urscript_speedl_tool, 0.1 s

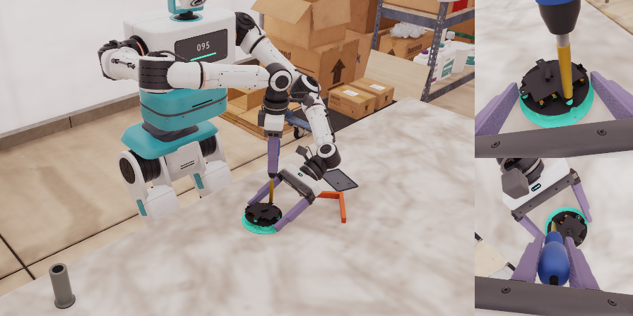R 106 741 1209, 0 100 0, -13 0 -99, 35. L 88 890 1176, -74 48 -47, -54 1 84, 118. Base. Camera 911, 1 51 86, 100 -1 0

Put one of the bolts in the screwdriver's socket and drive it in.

speedl(in_tool([-0.005, 0.003, 0.018, 0.00, 0.00, 0.00]), a=5) # right
rq_move(206) # right
speedl(in_tool([0.000, 0.000, 0.000, 0.00, 0.00, 0.00]), a=5) # left
rq_move(19) # left
set_base([0.000, 0.000, 0.00])
